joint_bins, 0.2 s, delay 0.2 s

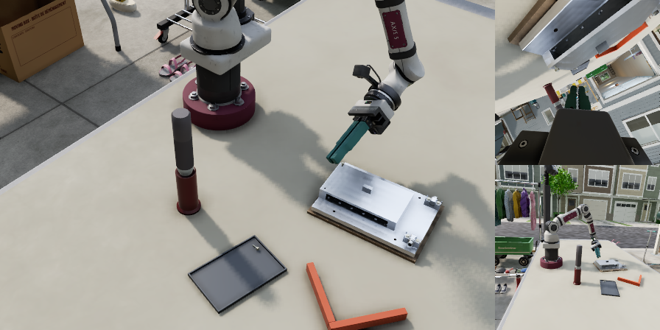R joints -25 57 101 -86 96 -13, 352 -59 92, -6 -93 -36, 79 -26 55, 4. Camera 716 -785 821, -45 57 -69, 77 63 1

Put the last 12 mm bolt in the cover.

142 126 118 141 129 148 22
